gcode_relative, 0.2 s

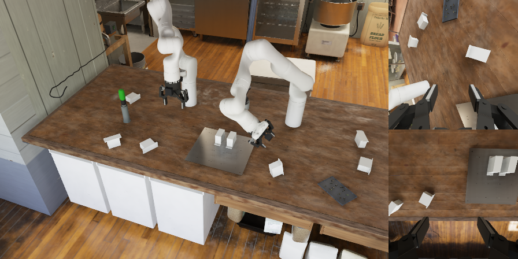R 494 -227 292, 0 0 -100, 0 100 0, 85. L 475 239 180, -41 48 -78, 67 -42 -61, 58. Camera 1689 368 1190, -72 -30 -62, -36 93 -3

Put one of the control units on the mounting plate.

T2 G91 G1 X5.5 Y6.0 Z-8.3 A6.8 B-5.7 C9.5 S58.4
